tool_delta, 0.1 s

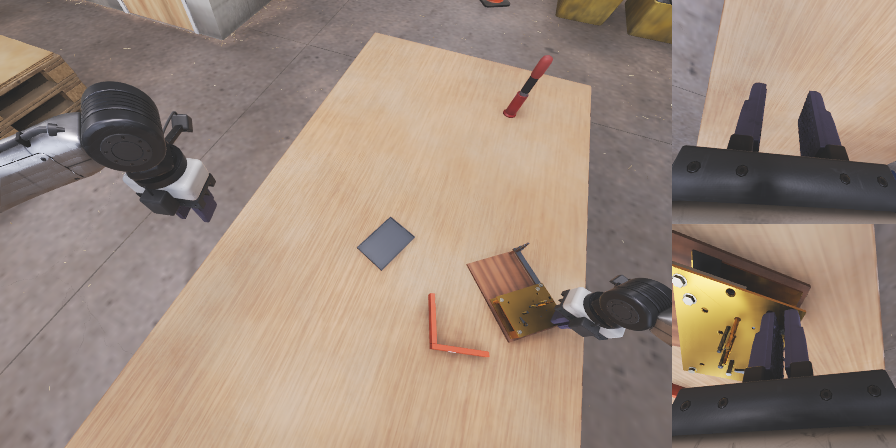R 530 647 93, 0 100 0, 74 0 -67, 6. L -240 385 236, -1 100 0, 99 1 -16, 32. Base. Head 2 62. Camera 704, 0 88 47, 100 0 0

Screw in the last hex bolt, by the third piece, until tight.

R500500500500500559498 L500500500 B500500500 E499500
